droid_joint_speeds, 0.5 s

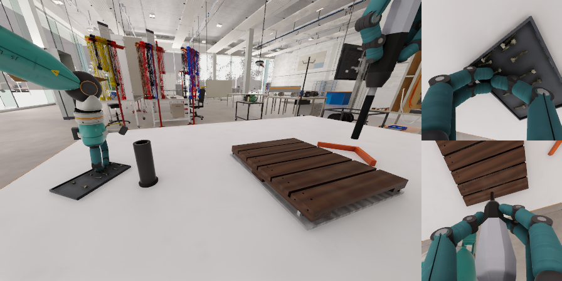R joints 107 91 -61 110 -70 102 -42, 438 -315 287, 0 0 -100, -1 -100 0, 19, tips 0 -18 143, 12 18 146, -12 18 145. L joints 107 58 -109 75 -79 60 -116, 594 298 3, 3 9 -100, -89 -45 -7, 0, tips 0 7 129, 12 -6 131, -12 -7 130. Torso joints 419. Base. Head -4 20. Camera 194 -7 231, 94 -7 -34, -8 -100 0

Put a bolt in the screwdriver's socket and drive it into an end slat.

[0.00, 0.00, 0.00, 0.00, 0.00, 0.00, 0.00, 0.97, 0.000, 0.000, 0.000, 0.000, 0.000, 0.000, 0.000, 0.000, 0.000, 0.01, 0.01, 0.01, 0.01, 0.00, 0.01, 0.00, 1.00, 0.000, -0.014, -0.010, 0.000, 0.012, -0.008, 0.000, 0.010, -0.007, 0.000, 0.000, 0.000, 0.000, 0.00, 0.00]
